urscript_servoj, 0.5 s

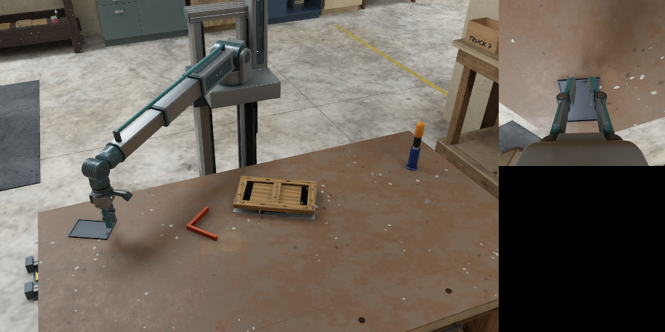R joints 46 85 231 231 4 -85 69, 695 -652 56, 4 4 -100, 90 -44 2, 21. Torso joints 640. Base. Camera 2134 -568 1209, -79 25 -56, 31 95 -2
servoj([0.8070, 1.4757, 0.231, 0.231, 0.0630, -1.4793, 1.2097])
rq_move(198)
set_torso([0.640])
set_base([0.000, 0.000, 0.0000])

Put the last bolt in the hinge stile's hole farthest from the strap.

servoj([0.8166, 1.4523, 0.240, 0.240, 0.0104, -1.4540, 1.1895])
